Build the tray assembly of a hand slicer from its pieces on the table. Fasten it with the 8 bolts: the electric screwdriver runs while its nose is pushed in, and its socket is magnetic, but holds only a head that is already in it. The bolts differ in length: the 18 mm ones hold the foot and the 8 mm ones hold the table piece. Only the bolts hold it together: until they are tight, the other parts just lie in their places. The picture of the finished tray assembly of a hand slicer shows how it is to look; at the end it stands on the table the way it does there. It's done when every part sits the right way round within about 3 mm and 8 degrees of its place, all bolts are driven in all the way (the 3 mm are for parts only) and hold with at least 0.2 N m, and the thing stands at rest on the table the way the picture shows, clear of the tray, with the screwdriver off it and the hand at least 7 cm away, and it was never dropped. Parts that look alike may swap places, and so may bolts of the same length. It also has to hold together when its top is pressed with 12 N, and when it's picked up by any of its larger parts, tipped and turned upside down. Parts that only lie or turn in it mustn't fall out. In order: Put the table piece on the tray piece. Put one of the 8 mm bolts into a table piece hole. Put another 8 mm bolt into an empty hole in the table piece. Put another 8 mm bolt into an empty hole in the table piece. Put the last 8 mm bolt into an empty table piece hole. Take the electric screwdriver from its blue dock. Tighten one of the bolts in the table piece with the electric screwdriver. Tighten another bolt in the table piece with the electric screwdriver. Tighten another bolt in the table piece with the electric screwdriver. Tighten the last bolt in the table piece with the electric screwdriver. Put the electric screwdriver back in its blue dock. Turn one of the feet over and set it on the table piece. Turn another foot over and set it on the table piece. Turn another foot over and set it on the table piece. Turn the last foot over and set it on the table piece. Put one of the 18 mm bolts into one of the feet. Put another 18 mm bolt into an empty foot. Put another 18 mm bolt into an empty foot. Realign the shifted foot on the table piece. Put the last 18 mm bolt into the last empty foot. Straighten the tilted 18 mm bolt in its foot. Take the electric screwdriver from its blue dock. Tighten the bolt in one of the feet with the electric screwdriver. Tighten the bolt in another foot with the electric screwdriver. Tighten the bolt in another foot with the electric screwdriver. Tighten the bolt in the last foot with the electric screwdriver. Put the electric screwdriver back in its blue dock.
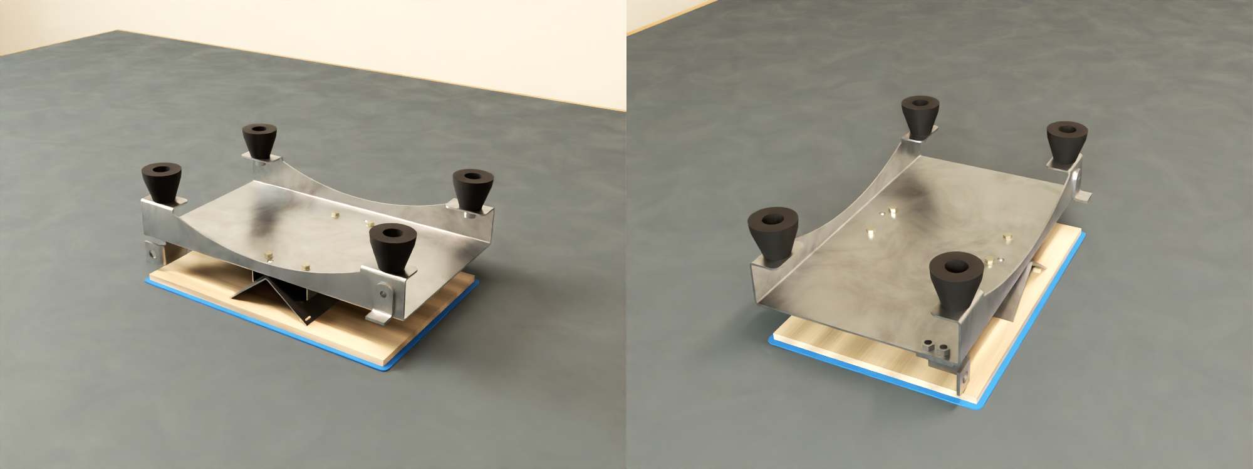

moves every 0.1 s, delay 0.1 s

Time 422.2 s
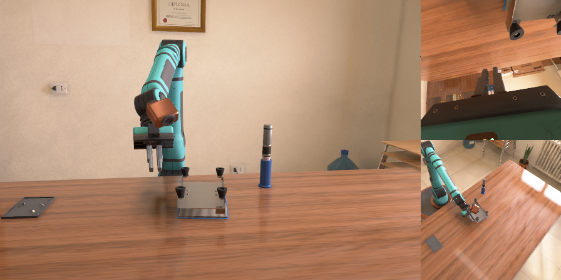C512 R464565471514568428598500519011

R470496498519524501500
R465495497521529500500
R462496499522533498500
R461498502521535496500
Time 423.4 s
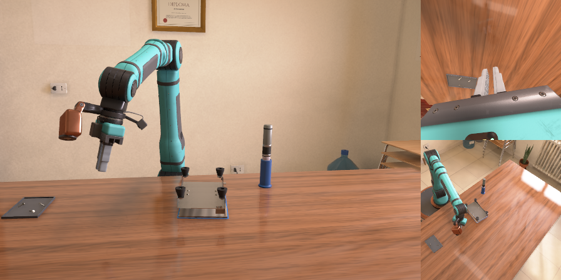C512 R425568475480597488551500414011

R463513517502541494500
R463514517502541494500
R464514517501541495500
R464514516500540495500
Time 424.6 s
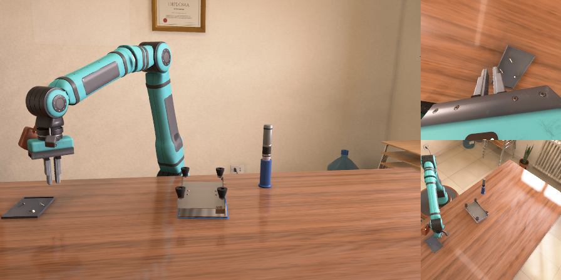C512 R388581488498600503422501438011

R462511514495540498500
R462511514495540499500
R463510514494539500500
R464510513494538501500
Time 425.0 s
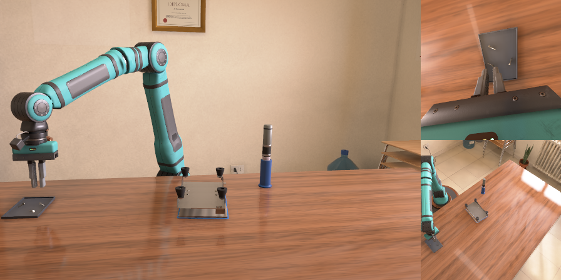C512 R373587493501600496401501489011

R469515510495532501500
R476521507497524500500
R486522503498514500500
R494518502
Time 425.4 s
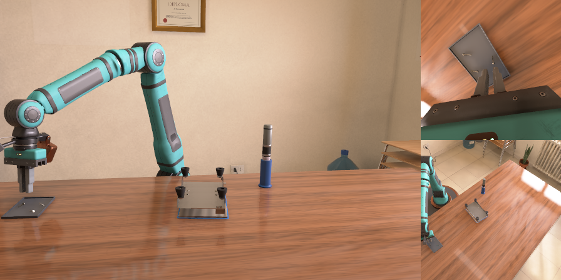C512 R364592495498600491403500523011

R499510502500502501500
R501504502
hold
hold
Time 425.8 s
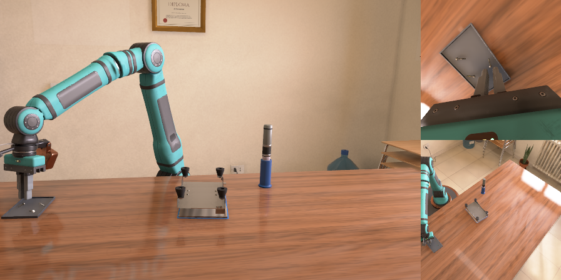C512 R362597496497599490404500529011

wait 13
R500499501
hold
R500500501
R499503501
R499506501
R499507500
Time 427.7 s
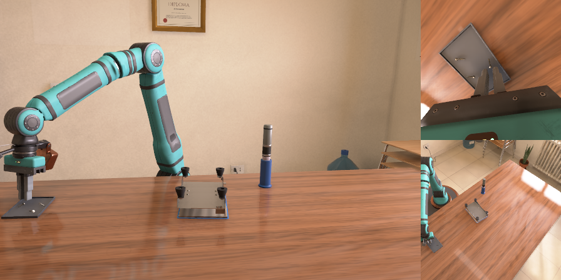C512 R362598496497600491404500529011

R500506500
R501505501
R501504501
hold
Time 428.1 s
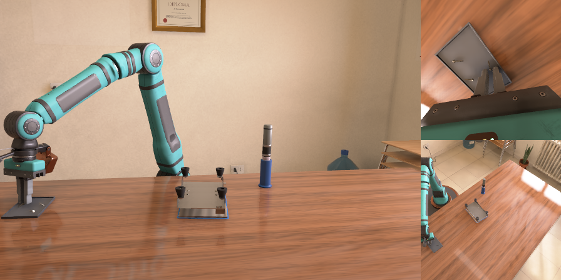C512 R362600496497600491404500529011

R500501501
hold
R500500501499501500489
hold
R500500501500500500500
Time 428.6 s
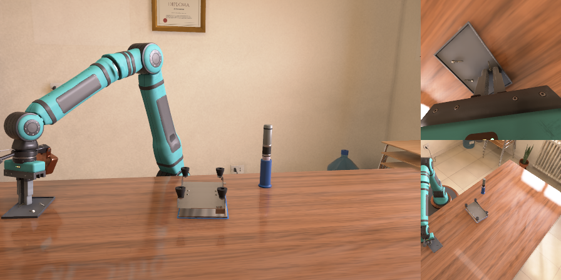C512 R362601495497599490404500529011

hold
hold
hold
hold
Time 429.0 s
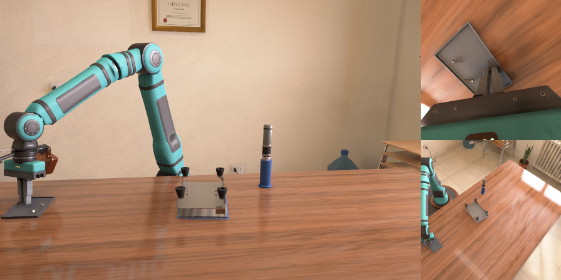C512 R362601495497600491404500529006

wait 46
R500498501
R500493502
R501485502
R505472503501498500500
R513465505503493499500
R525467509508483498500
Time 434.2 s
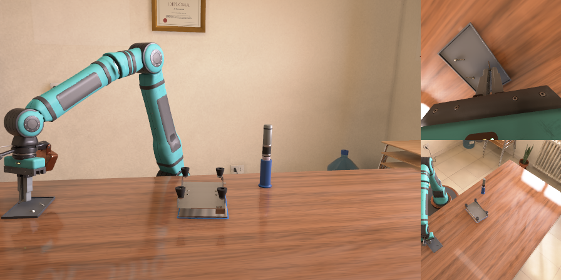C512 R362597496497600491404500529006

R537474513512474498500
R547482518516468498500
R553486520517465500500
R553489521518463501500
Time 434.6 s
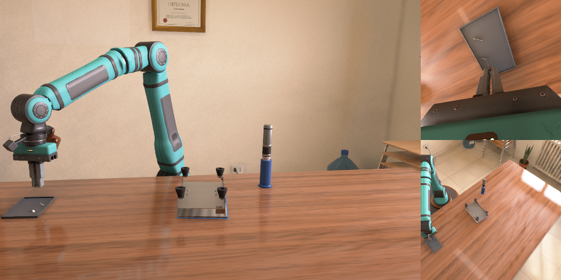C512 R373587500500600503400499503006

R552489521518462503500
R550489521518462505500
R550489521517462508500
R550489520516462510500
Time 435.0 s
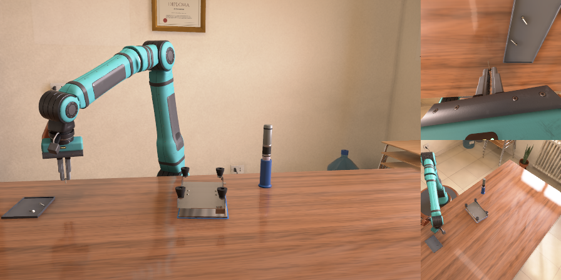C512 R391584507490597522409500458006

R550490518515463511500
R549490518513463513500
R548490518511463514500
R549489517509462515500
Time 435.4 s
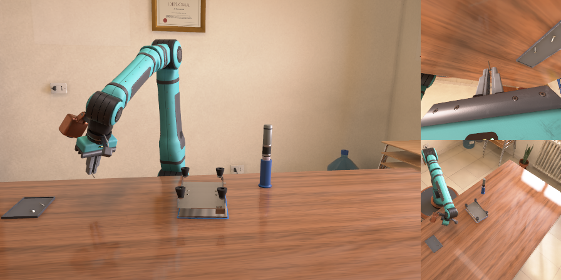C512 R407581513468590530433501426006

R550488515507463516500
R550488512505463517500
R550488511503463517500
R551489510501462517500
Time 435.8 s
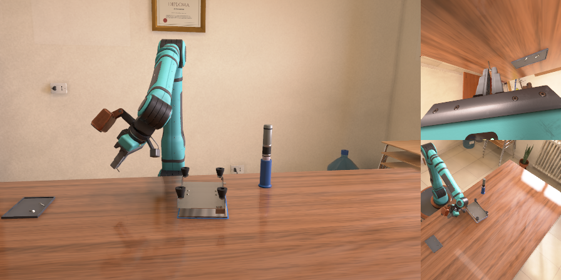C512 R426576519437576515478501402006

R553489510499462517500
R555489509497462517500
R557488509495463517500
R557488509493463516500
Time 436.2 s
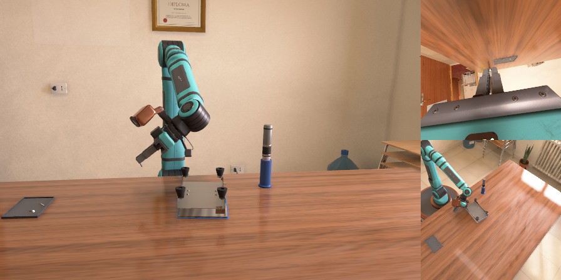C512 R444572522422560482524502403006

R556488508491463515500
R554489506490463513500
R552490504490465511500
R545492504490470509500
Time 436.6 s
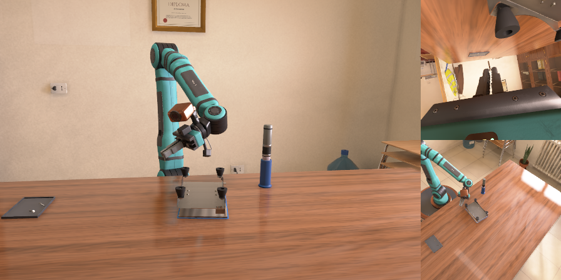C512 R464568525429541443563502423006

R535496504492476506500
R522505503494484504500
R512511501497491502500
R505514500498496500500
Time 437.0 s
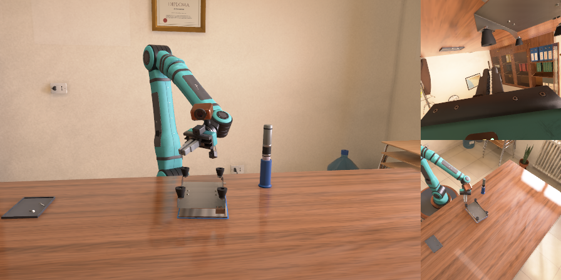C512 R478567526447528420584503446006

R502512500
R499508501
R498505501
R499504500
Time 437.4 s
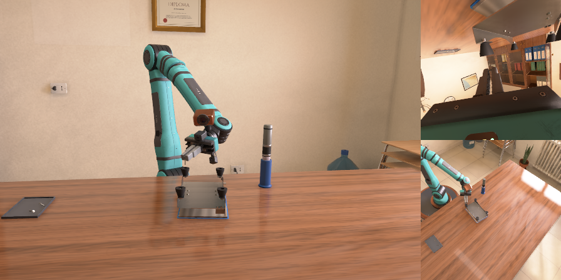C512 R480572526450526417586502449006

hold
R500501500
hold
hold
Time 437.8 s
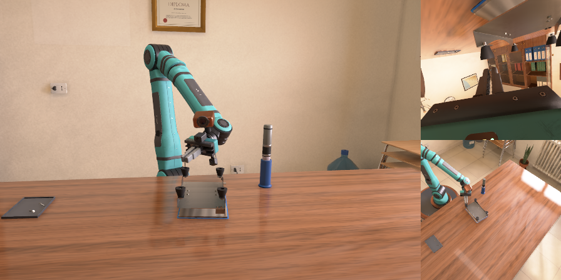C512 R480573526450526417586502449006

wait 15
R500500501
R500502501
R500504501
R500505501
R499506501
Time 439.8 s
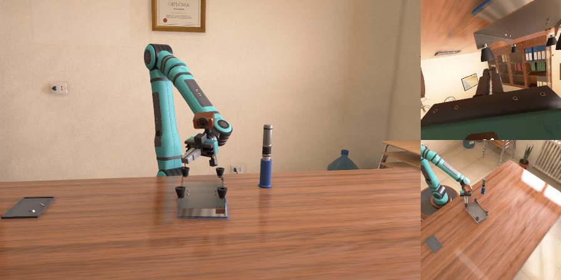C512 R480574526450526417586502449006

R499505501
R499505501
R500503501
R499503501
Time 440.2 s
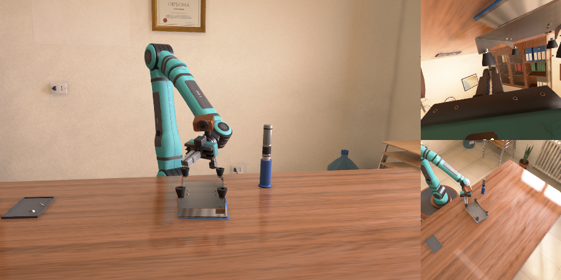C512 R480576526450526417586502449006

hold
R499501501
R500501501
hold
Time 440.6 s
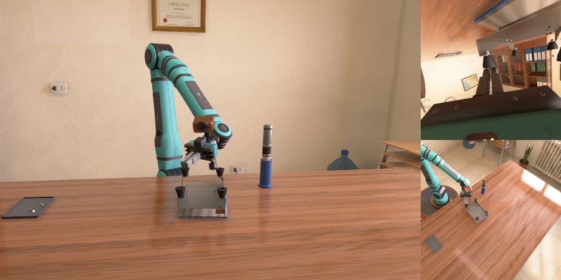C512 R479577526450526417586502449006

hold
hold
hold
hold
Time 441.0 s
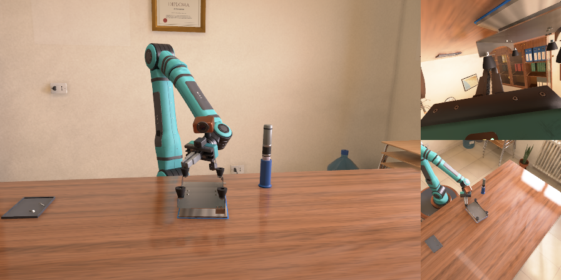C512 R480578526450526417586502449006

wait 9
R499499501500500500514
R499499501500500500505
hold
R500499501
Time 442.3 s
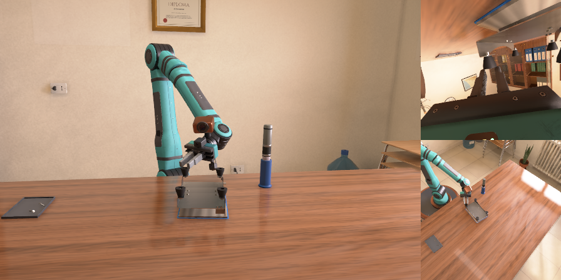C512 R479578526450526417586502449020

hold
hold
hold
hold
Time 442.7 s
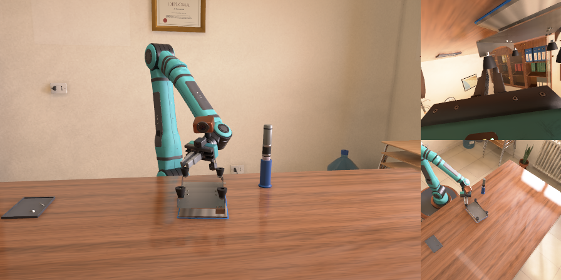C512 R480578526450526417586502449011

hold
hold
hold
hold
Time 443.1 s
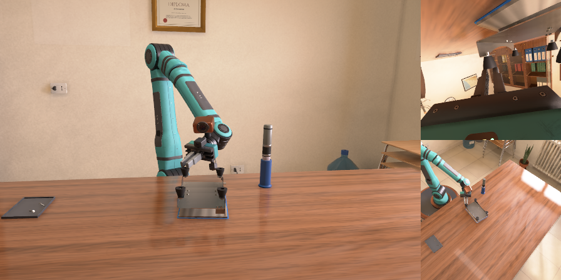C512 R480578526450526417586502449011

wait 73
R500494500
R499488500
R494478499501502499500
R486474498504505497500
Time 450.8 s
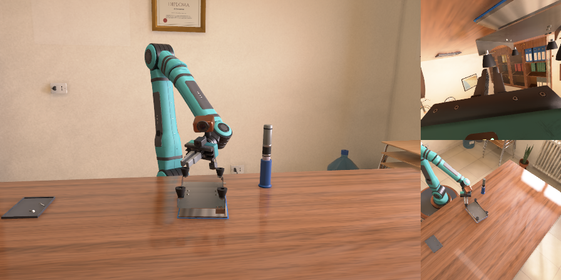C512 R480576526450526417586502449011

R469480495508511494500
R454492492512517491500
R442505491514522488500
R438512490515525485500
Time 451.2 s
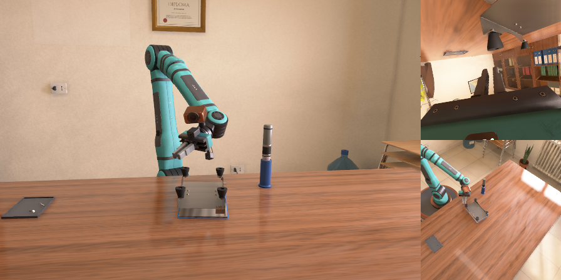C512 R471570524443536426580502440011

R437514490514526483500
R439512489513525482500
R439511488512525482500
R439511488511525481500
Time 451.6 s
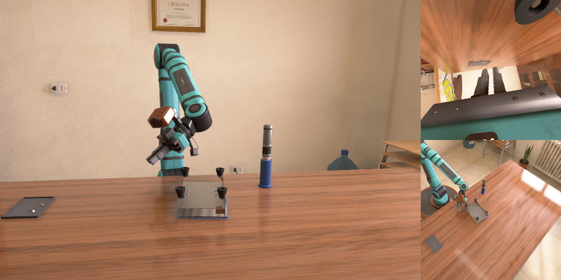C512 R449574520435559453559501419011

R439511487509526481500
R440511486507525480500
R441512486506525480500
R441513486504525479500
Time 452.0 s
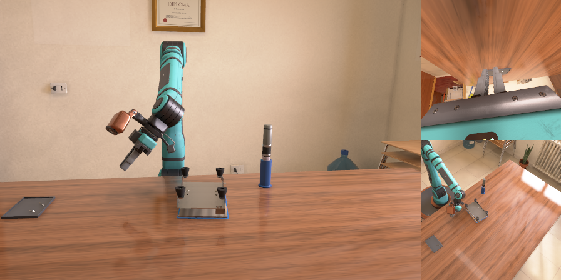C512 R428578515441579481532501405011

R442513487503525479500
R443512487501525478500
R443511486499525479500
R442510484498525479500
